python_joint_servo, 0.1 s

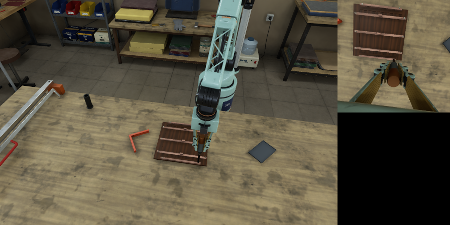R joints 58 29 108 0 43 -7, 406 -597 174, 0 -1 -100, 77 64 0, 30. Torso joints 10. Base. Camera 856 -1169 1120, -56 45 -70, 63 78 0
arm.servo_j([1.005, 0.503, 1.891, -0.007, 0.746, -0.124])
arm.gripper.move(0.030)
torso.move(0.010)
base.move(0.000, 0.000, 0.000)

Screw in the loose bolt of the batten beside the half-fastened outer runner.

arm.servo_j([1.005, 0.505, 1.894, -0.007, 0.740, -0.125])
arm.gripper.move(0.000)
